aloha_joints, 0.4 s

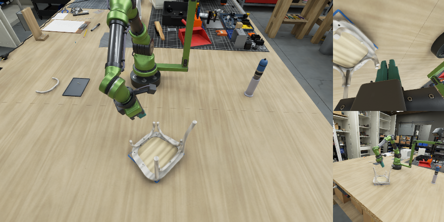R joints 12 29 11 92 -20 97 30, 376 23 140, -36 25 -90, -86 -47 21, 6. Camera 835 110 656, -68 1 -73, -2 100 3
[0.216, 0.514, 0.194, 1.610, -0.356, 1.686, 0.524, 0.07]

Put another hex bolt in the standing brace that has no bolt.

[0.147, 0.725, 0.289, 1.411, -0.339, 1.721, 0.364, 0.00]
